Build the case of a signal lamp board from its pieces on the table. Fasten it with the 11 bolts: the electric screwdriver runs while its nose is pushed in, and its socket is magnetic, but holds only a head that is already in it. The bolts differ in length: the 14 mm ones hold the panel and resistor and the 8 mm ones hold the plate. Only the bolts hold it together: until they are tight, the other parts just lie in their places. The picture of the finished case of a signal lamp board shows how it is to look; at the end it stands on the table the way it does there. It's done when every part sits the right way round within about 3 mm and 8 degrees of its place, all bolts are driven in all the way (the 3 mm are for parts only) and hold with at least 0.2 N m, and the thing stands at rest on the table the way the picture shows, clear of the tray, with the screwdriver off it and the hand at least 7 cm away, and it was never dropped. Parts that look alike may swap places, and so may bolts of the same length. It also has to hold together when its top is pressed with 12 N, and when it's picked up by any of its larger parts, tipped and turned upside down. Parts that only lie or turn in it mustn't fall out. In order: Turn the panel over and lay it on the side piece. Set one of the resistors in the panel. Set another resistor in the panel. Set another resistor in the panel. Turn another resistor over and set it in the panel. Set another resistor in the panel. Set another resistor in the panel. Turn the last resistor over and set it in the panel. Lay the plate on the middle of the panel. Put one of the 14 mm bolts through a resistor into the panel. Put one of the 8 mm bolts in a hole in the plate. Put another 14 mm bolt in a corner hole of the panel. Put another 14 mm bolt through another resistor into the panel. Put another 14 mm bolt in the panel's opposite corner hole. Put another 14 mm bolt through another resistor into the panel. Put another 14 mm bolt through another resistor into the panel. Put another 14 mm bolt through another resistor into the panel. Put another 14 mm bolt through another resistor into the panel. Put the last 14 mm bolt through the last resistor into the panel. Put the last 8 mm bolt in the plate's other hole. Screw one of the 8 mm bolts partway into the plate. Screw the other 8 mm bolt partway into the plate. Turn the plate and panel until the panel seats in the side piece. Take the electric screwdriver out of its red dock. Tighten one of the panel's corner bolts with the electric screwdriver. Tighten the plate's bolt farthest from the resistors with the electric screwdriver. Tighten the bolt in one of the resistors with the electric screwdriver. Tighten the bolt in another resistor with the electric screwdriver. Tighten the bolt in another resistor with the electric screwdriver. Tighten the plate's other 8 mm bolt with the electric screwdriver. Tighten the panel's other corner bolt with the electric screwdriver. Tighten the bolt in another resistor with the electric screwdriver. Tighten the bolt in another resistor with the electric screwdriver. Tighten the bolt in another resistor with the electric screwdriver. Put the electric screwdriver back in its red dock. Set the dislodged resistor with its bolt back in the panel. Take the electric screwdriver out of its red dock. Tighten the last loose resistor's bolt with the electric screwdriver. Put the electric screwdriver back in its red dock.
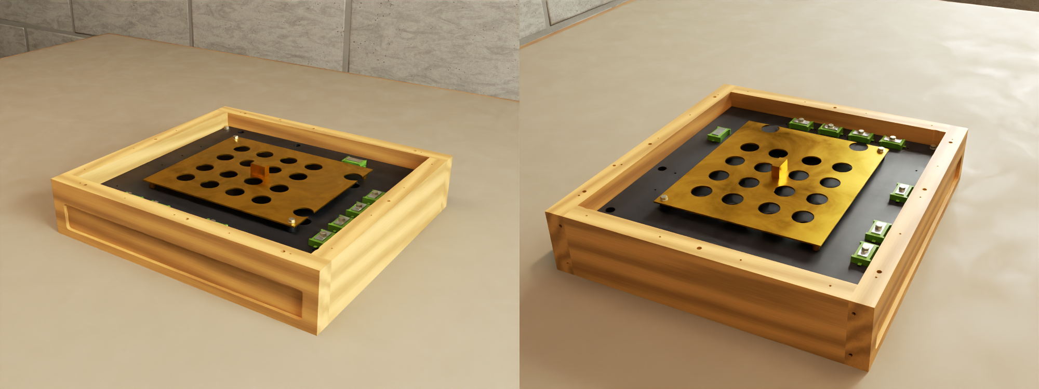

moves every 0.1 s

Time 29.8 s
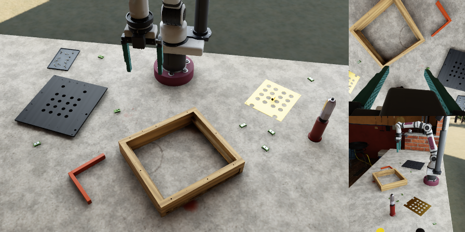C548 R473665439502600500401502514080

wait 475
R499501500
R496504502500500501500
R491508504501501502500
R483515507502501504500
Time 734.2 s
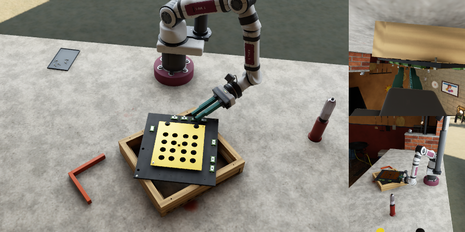C548 R511722447418530451551500414013

R500491501
R500492500
hold
hold
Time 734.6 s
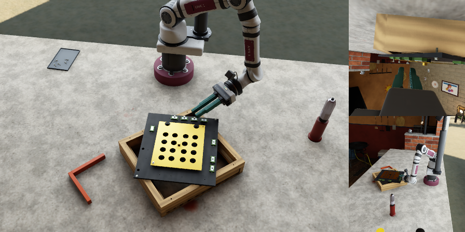C548 R511719448418530451551500414013

hold
hold
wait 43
R500494500
R500485499
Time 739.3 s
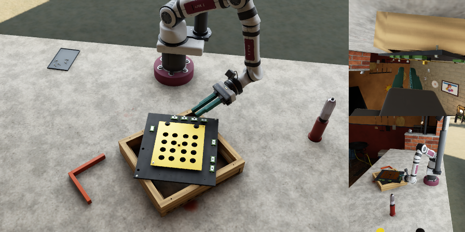C548 R511717448418530451552500414013

R491484496500506497500
R478491492499515494500
R467499488499521491500
R462504487499523489500
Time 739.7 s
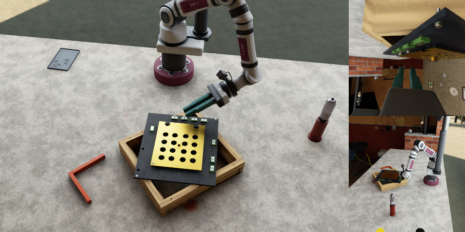C548 R503714444413537466535496406013

R460507489498524489500
R460507492497523489500
R460506494497523489500
R459505495496523489500
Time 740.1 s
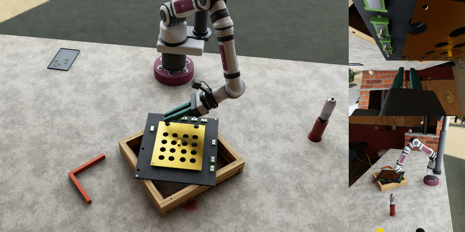C548 R484717440415553499494489401013

R458505496496523490500
R456505498495522490500
R455505501495522490500
R454505503494522491500
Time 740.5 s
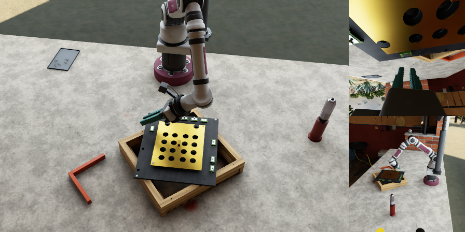C548 R468719439426564520464487408013

R455505505494521491500
R455505508494520492500
R455505510493520492500
R454505513492521493500
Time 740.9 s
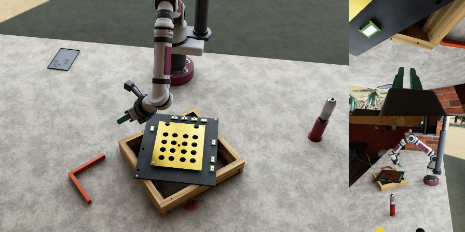C548 R449722442444576534436486425013

R454505515492521493500
R455506515492520494504
R455506517492519494500
R454505520492520495500
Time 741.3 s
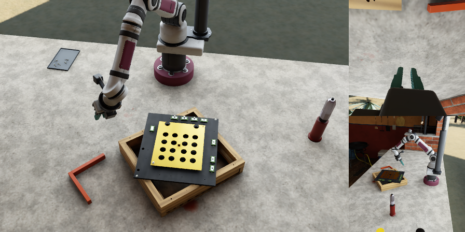C548 R427724449467586539413487453017

R455504523492520496497
R457505526491519496500
R459505529491519497500
R460504532491519498500
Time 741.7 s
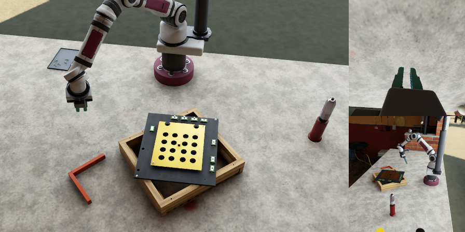C548 R409726460483592535402489482014

R461504535491519498500
R461505538491519498500
R463505540491519499500
R465505542491519500500
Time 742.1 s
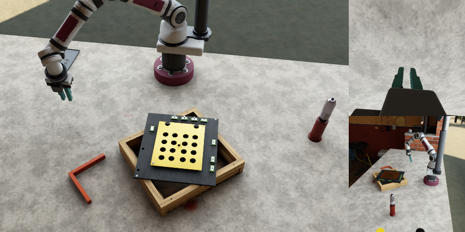C548 R393728476495597524401492512014

R468504543492518500500
R470504544492518501500
R471504546492519502500
R472504548492519502500
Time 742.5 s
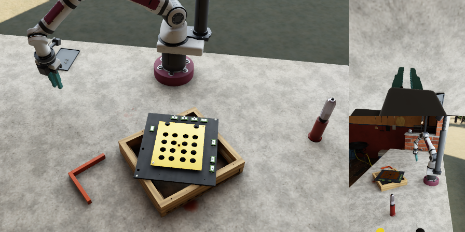C548 R381729493499599514407494536014

R473504550492518502500
R475505551493518503500
R478505554493519504500
R482504556493519504500
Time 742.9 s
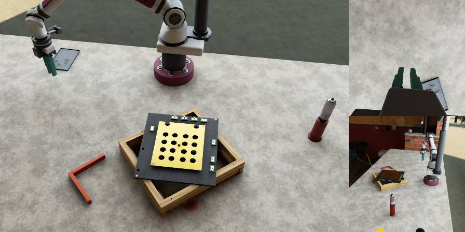C548 R369731517498600501423498563014

R484503558494518504500
R486502559494518504500
R490503559495518505500
R495504557495517505500
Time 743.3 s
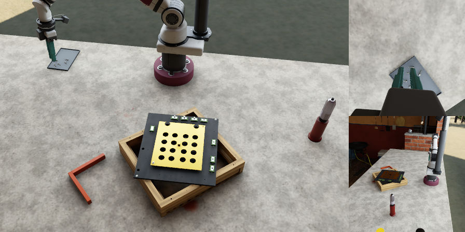C548 R364732542491599493442501581014

R498509543497513504500
R499515525499508502500
R500517510
R499515502
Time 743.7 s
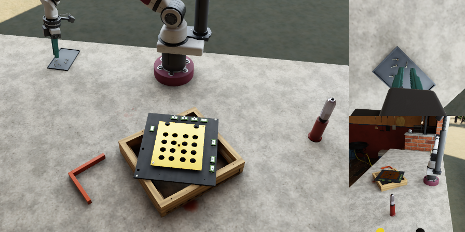C548 R363738552488599491450502587014

R500511500
hold
hold
hold
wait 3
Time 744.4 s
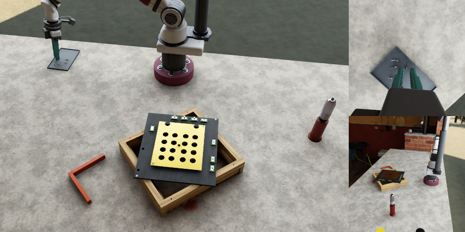C548 R363740552487599492450501587014

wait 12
R500500499500501500500
R500502499500504501500
R500503499499507501503
R501504499499508500500
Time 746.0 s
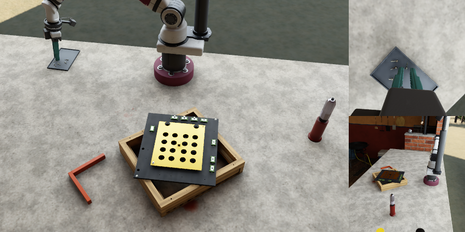C548 R363741551486599492455501589014

R501505499500508500500
R501504499500506500494
R500504499500504500500
R500504500
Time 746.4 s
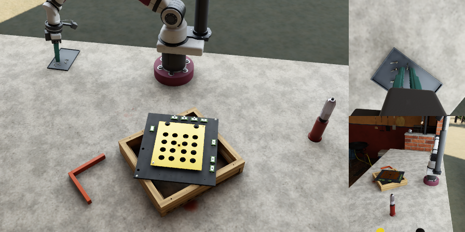C548 R364743551486599493464501593011

R500503501
R500503501
R500503500
R500500500
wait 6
R500500500500500500489
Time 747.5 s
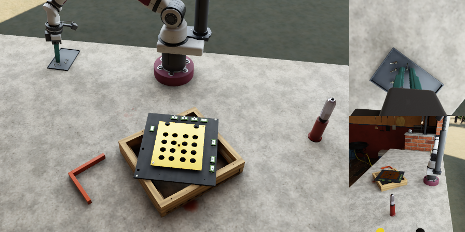C548 R364743551486599493464501593011

hold
hold
hold
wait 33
R500498500
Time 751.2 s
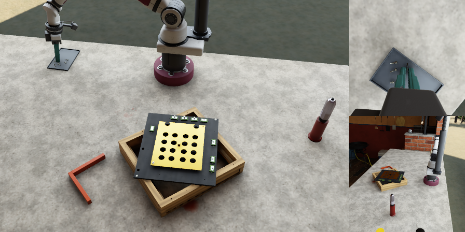C548 R364743551486599493464501593006

R501493500
R501485500
R499475500
R498469497500499500500
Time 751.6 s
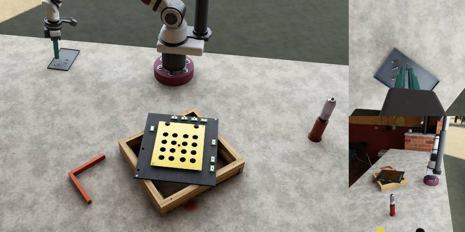C548 R364737551485599493464501593006

R499468492501497499500
R500473484501495498500
R501480474502492498500
R503486462504488497500
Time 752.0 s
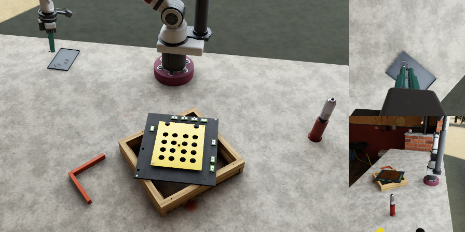C548 R363726546487599494459500591006

R505492451505485496500
R507497444506482496500
R510499442506481496500
R514499442506481497500
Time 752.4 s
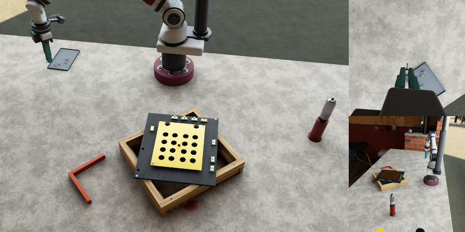C548 R366723525493600501439495579006

R517499445507481497500
R519499448507481497500
R522500449507481498500
R525500449507481498500
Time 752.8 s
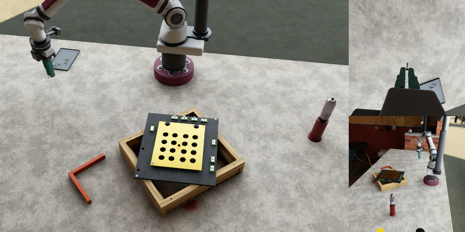C548 R374723502495599510419490558006

R527499451508481498500
R528498453508481499500
R530498454508481499500
R532498455508481500500
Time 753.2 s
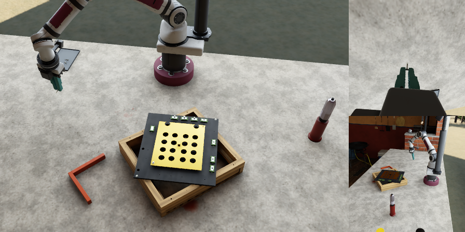C548 R386722482491597521406485531006

R534498457508481500500
R536498460508481501500
R537498463508481501500
R538498466509481502500
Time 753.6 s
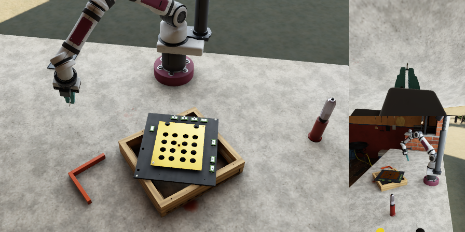C548 R401721464482594530402481501006

R539498468509481502500
R540498470508481503500
R540498473508480503500
R541498476508480504500
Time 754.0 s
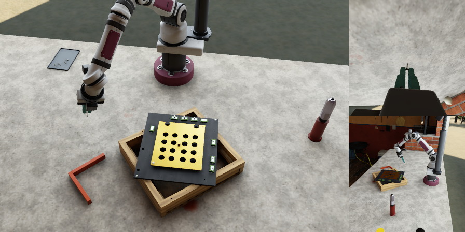C548 R420720450466587535409478466006

R542500478508481504500
R543500480508481505500
R545500483508480505500
R545499485507479506500
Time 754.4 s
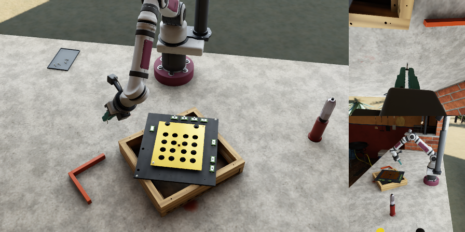C548 R439719441449579532425476438006

R544499487507479506500
R544498488507480507500
R545497490507480507500
R545496493506479507500
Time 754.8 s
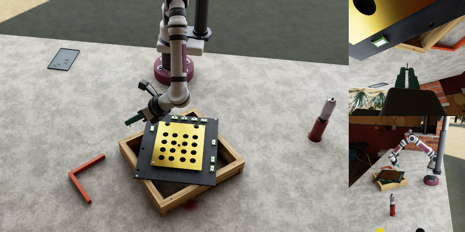C548 R458718437432570521450477416006

R544496495506479508500
R543496497506479509500
R543497500505478509500
R543498502505478509500
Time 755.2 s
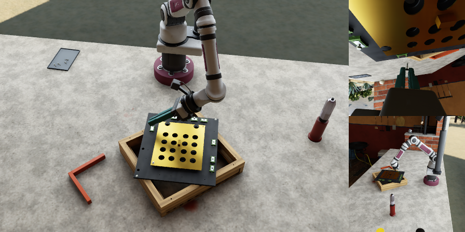C548 R474716435420560505479479405006

R543498503505478509500
R543498505504478509500
R543497506503478510500
R543497508503477510500
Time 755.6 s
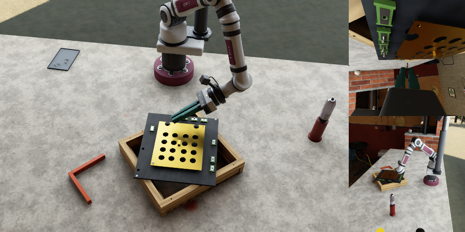C548 R495715438415547476519484403006

R543497510503477511500
R542498513502477511500
R539499514502477510500
R533502513502479509500
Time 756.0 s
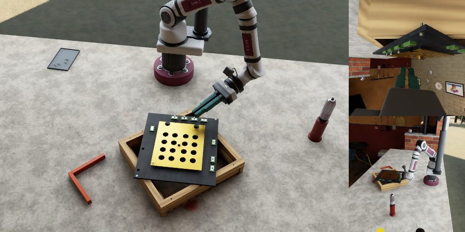C548 R513714443422534448553493416006

R523508510501486507500
R513513506501492504500
R505514503
R500511501
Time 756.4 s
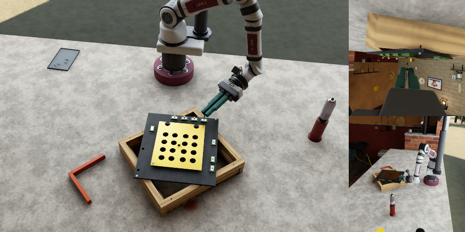C548 R520718446428529437565498424006

R499506500
hold
hold
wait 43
R501501501
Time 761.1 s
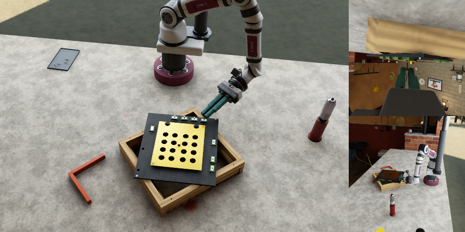C548 R520719446428530437565498424006

R501502501
R500502501
R500502500
R500502500
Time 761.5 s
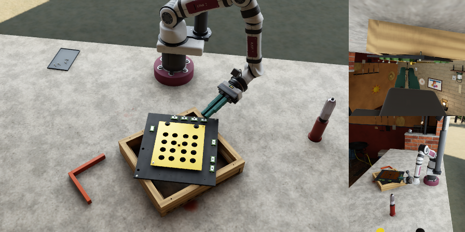C548 R520720446428530437565498424006

R500502500
hold
hold
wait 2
R499500500
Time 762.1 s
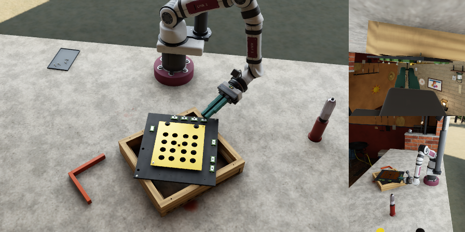C548 R520721446428530437565498424006

hold
R500501499
hold
R501500500
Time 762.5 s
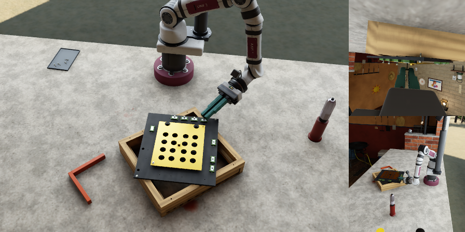C548 R520721446428530438565498424006

R501501501
R500502501
R500503500
R500503500
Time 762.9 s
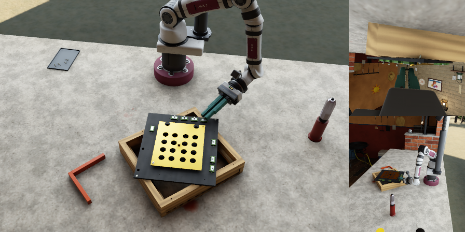C548 R520722446428530437565498424006

R500503500
hold
R501501499
hold
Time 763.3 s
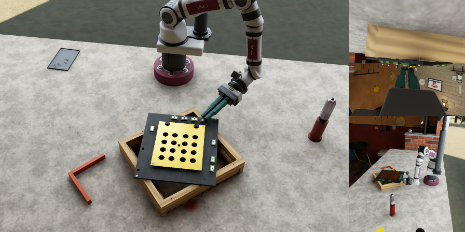C548 R520723446428530438565498424006

hold
R500500501
hold
R500501501
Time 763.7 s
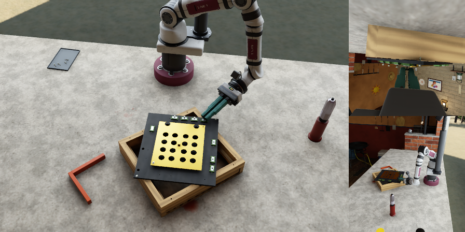C548 R520723446428530437565498424006

R499501501
hold
R499500500
hold
